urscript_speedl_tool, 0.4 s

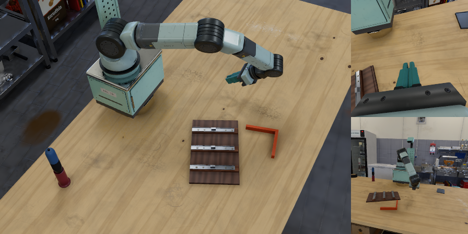R 147 1362 1332, -71 62 32, 44 4 90, 5. Camera 1465, -5 77 64, 100 6 0

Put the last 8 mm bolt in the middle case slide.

speedl(in_tool([-0.016, -0.103, -0.040, -1.10, 0.26, 0.77]), a=5)
rq_move(247)
